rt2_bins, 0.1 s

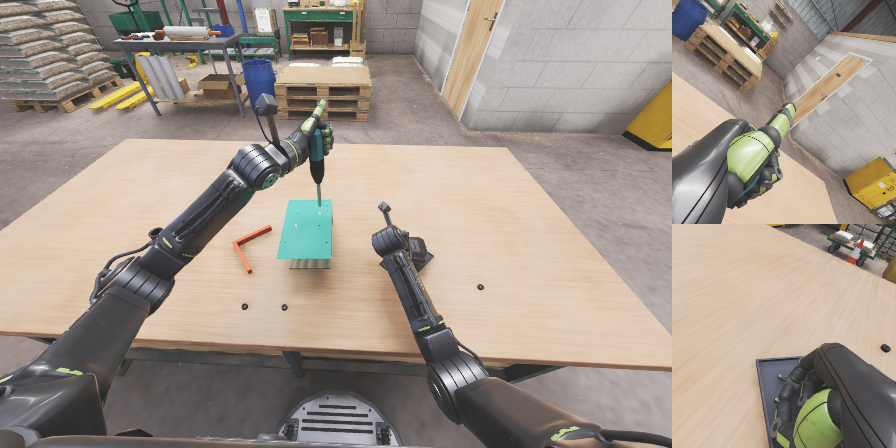R 549 -196 759, 34 7 -94, 19 -98 -1, 0, tips 18 39 106, 20 52 107, 7 44 67, -10 40 59, -21 40 54. L 618 1 1116, 30 -95 -12, -95 -31 2, 0, tips 65 -96 80, 22 -35 67, 5 -34 71, -11 -34 72, -28 -40 77. Base. Head 2 47. Camera 104 2 1366, 68 2 -73, 3 -100 0

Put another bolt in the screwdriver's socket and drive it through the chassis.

0 128 128 129 128 128 128 255 128 127 129 128 128 129 128 129 127 128 128 128 128 128 128 128 129 128 128 128 128 255 128 128 128 128 128 128 128 128 128 128 128 128 128 128 128 128 128 128 128 128
